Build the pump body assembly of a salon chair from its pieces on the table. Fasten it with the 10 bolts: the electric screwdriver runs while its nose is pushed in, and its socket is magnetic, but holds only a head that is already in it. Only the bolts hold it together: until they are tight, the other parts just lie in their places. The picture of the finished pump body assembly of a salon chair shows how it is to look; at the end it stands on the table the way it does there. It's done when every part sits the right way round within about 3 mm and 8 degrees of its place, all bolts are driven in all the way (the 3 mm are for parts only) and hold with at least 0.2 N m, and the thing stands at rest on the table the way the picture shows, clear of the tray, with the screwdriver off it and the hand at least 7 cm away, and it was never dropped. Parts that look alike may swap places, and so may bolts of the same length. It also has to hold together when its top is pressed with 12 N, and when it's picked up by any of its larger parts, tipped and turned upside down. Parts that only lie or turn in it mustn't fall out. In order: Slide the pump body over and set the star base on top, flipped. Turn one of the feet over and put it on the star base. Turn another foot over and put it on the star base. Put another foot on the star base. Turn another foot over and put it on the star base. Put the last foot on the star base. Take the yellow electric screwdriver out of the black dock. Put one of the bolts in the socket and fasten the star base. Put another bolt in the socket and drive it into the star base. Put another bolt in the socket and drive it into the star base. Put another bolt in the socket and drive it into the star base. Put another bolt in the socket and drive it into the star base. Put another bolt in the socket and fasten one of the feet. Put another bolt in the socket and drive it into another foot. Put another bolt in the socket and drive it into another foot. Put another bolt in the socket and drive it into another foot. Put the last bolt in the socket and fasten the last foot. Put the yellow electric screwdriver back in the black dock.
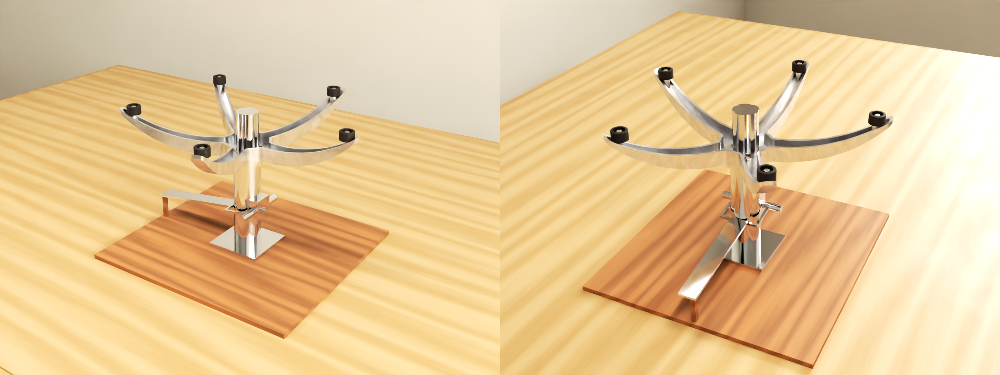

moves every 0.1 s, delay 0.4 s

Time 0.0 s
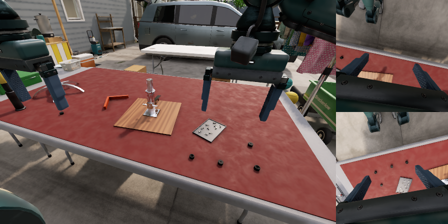C533 R538547315500600500405500532110e595518274 L432544320500600500406500533110e385507264 E519533

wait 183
R500499500 L500499500
R500496500 L500496500
R500491500e500491500 L500491500e500491500
R500485500e501484500 L500485500e499484500
R500480500e501479500 L500480500e499479500
R500477500e500476500 L500477500e499476500
R500472500e500471500 L500472500e500471500
R500468500e501467500 L500468500e499467500
R500466500e501465501 L500466500e498464501
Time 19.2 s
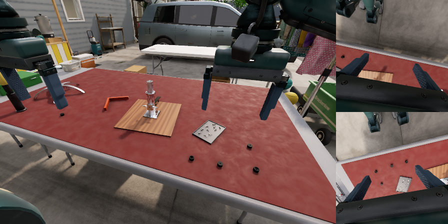C533 R538547315500600500405500532110e595518274 L432543320500600500405500533110e385506264 E519533

R500464500e502463503 L500463500e496461502
R500463500e503461504 L500463500e494459503
R500463500e505460505 L500464500e492457503
R500465500e506461507 L500465500e490456504
R500467500e508462509 L500467500e488456505
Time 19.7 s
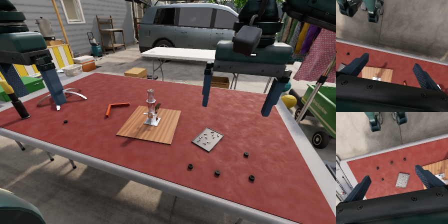C533 R538544315500600500405500532110e594515273 L432540320500600500406500533110e386504264 E519533

R500470500e509464510 L500470500e486457506
R500474500e511467511 L500474500e484460506
R500478500e511471512 L500479500e483464507
R500484500e511476512 L500484500e483469507
R500490501e511482512 L499490500e483475506
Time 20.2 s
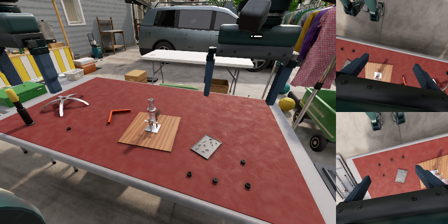C533 R538537315500600500405500532110e593510271 L432534320500600500406500533110e389500263 E519533

R500496501e510489511 Le485482506
Re508494509 Le488489505
Re507497508 Le490491505
Le491492504
L500500499
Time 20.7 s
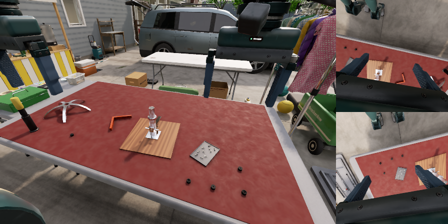C533 R538540315500600500405500532110e593511272 L432536320500600500406500533110e388501263 E519533

hold
hold
R500498500
B501502500
B501504500
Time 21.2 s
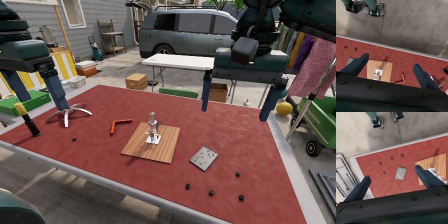C533 R538548315500600500405500532110e595518274 L432544320500600500406500533110e385507264 E519533

L500500501 B502507500
B503509500
B504511500
B505513500
B505516500
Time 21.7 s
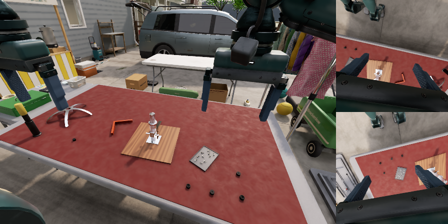C533 R538548315500600500405500532110e595517274 L432544320500600500406500533110e384507264 E519533

B506518500
B507520500
B508522500
B508524500
B509526500
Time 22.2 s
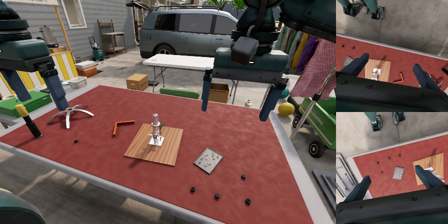C533 R538548315500600500405500532110e595517274 L432544320500600500406500533110e385507264 E519533

B509527500
B510529500
B510531500
B511533500
B512534500
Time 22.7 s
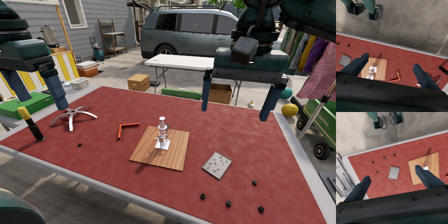C533 R538548315500600500405500532110e595517274 L432544320500600500406500533110e385507264 E519533

B512535500
B512536500
B513538500
B513538501
B513539501
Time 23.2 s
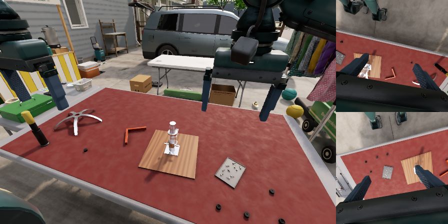C533 R538547315500600500405500532110e595517274 L432544320500600500406500533110e385507264 E519533

B514540500
B514541500
B514541500
B514541500
B514542500
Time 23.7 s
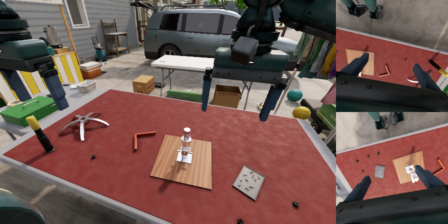C533 R538548315500600500405500532110e595517274 L432544320500600500406500533110e385507264 E519533

B514542500
B514541500
B514541500
B514541500
B514541500
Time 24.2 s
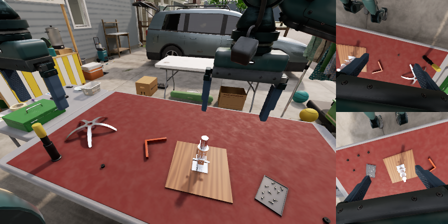C533 R538548315500600500405500532110e595517274 L432544320500600500406500533110e385507264 E519533

B514540500
B513540500
B513539500
B513538500
B513536500
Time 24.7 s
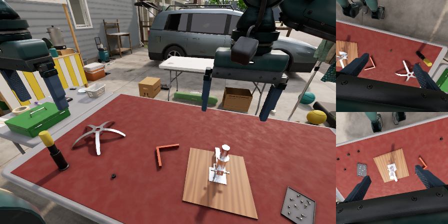C533 R538547315500600500405500532110e595517274 L432544320500600500406500533110e385507264 E519533

B512535500
B511534500
B511532501
B511531501
B510530500
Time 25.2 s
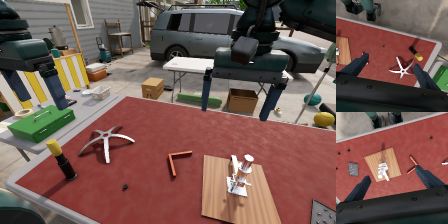C533 R538547315500600500405500532110e595517274 L432544320500600500406500533110e385507264 E519533

B509528500
B509526500
B508524500
B508522500
B507520500
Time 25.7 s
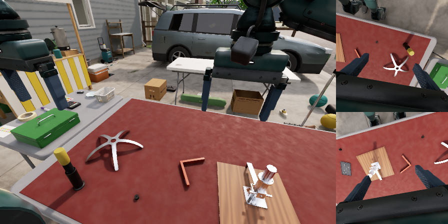C533 R538548315500600500405500532110e595517274 L432544320500600500406500533110e385507264 E519533

B506518500
B505515500
B504513500
B504511500
B503509500
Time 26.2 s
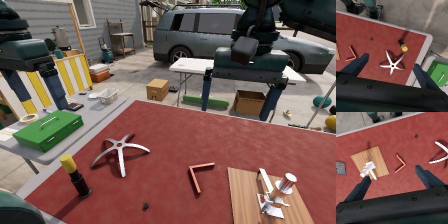C533 R538547315500600500405500532110e595517274 L432544320500600500406500533110e385507264 E519533

B503507500
B501505500
hold
hold
hold
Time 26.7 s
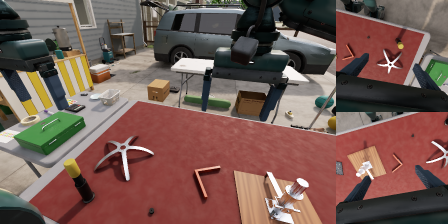C533 R538547315500600500405500532110e595517274 L432544320500600500406500533110e385507264 E519533

hold
hold
hold
hold
hold
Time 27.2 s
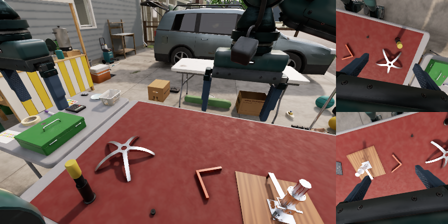C533 R538547315500600500405500532110e595517274 L432544320500600500406500533110e385507264 E519533

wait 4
E497502
E480515
E453535
E431552
E428554
E448540
hold
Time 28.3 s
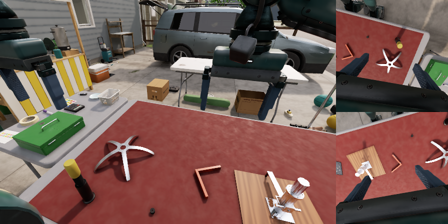C534 R537547316500600500405500530110e594517276 L430544319500600500405500531110e384506262 E518534

hold
hold
hold
hold
hold
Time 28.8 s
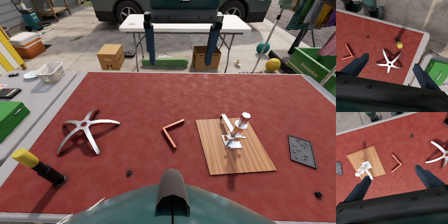C547 R509542324500600500400500502110e576512302 L406538296500600500400500502110e378501228 E501547

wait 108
L498502503501499500500
L494504506502499500500
L490507510504498500500
L486510514506497501500e497506499
L483513518507496501500
L479515522509496501500e495510500
L474518525510496502500
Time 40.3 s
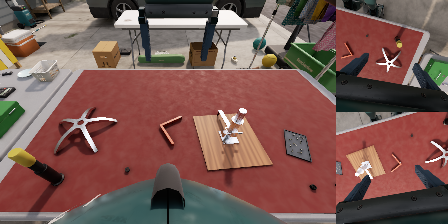C548 R508542324500600500400500500110e575511303 L404539296500600501400500500110e378501227 E500547

L470521527511496503500
L467525529512496504500e492517501
L464528531513496506500
L462530532513497507500
L461533532513499508500
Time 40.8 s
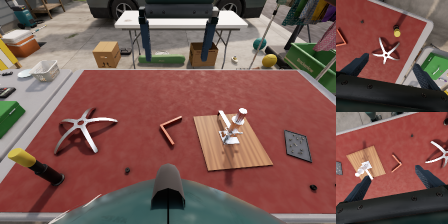C548 R508542324500600500400500500110e575511303 L394546306498599515400499493110e375507227 E500547

L462536532513501510500e493524504
L465539532513503512500e493527506
L469541532513506513500e493528507
L476542532512510514500
L485544532512513515500e496527510
